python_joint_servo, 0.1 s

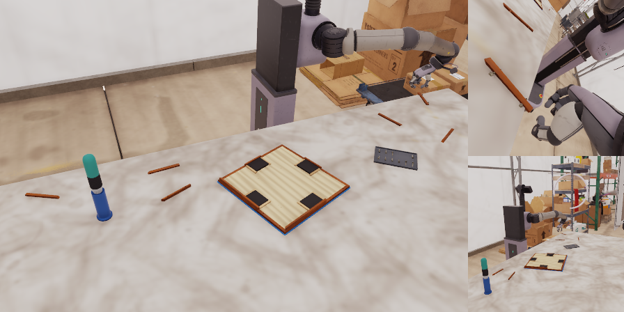R joints 99 27 43 46 -35 -100 -154, 512 -230 16, 0 1 -100, -94 35 1, 11, tips 14 23 91, 14 56 92, 5 37 62, -8 34 55. Torso joints 659. Base. Camera -863 -1484 914, 28 74 -61, 93 -36 0
arm.servo_j([1.724, 0.471, 0.752, 0.804, -0.614, -1.742, -2.685])
arm.gripper.move(0.011)
arm.move_thumb(0.014, 0.023, 0.091)
arm.move_index(0.014, 0.056, 0.092)
arm.move_middle(0.005, 0.037, 0.062)
arm.move_ring(-0.008, 0.034, 0.055)
torso.move(0.659)
base.move(0.000, 0.000, 0.000)

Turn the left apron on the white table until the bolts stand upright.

arm.servo_j([1.749, 0.544, 0.753, 0.854, -0.541, -1.677, -2.517])
arm.gripper.move(0.010)
arm.move_middle(0.005, 0.037, 0.061)
